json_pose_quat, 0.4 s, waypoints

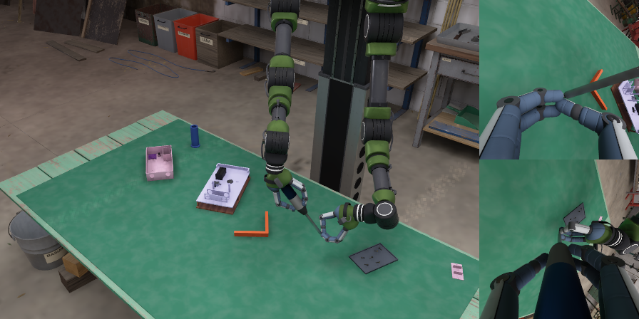R 600 264 235, -25 56 -79, -63 52 58, 26, tips 0 -22 144, 12 22 146, -12 21 146. L 556 346 113, 49 -49 -72, -13 -86 50, 0, tips 0 4 129, 12 -3 131, -12 -4 131. Base. Camera 1633 965 1231, -61 -57 -55, -68 73 -1
{"right": {"position": [0.600, 0.264, 0.235], "rotation": [0.010, 0.362, -0.873, -0.327], "gripper": 0.026, "thumb": [0.000, -0.022, 0.144], "index": [0.012, 0.022, 0.146], "middle": [-0.012, 0.021, 0.146]}, "left": {"position": [0.556, 0.346, 0.113], "rotation": [0.267, 0.927, 0.007, 0.262], "gripper": 0.000, "thumb": [0.000, 0.004, 0.129], "index": [0.012, -0.003, 0.131], "middle": [-0.012, -0.004, 0.131]}, "base": [0.000, 0.000, 0.000]}

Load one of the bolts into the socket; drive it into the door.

{"right": {"position": [0.600, 0.263, 0.236], "gripper": 0.011, "thumb": [0.000, -0.003, 0.136], "index": [0.012, 0.006, 0.141], "middle": [-0.012, 0.006, 0.141]}, "left": {"rotation": [0.256, 0.924, 0.023, 0.284], "thumb": [0.000, 0.003, 0.128], "index": [0.012, -0.001, 0.130], "middle": [-0.012, -0.001, 0.129]}}
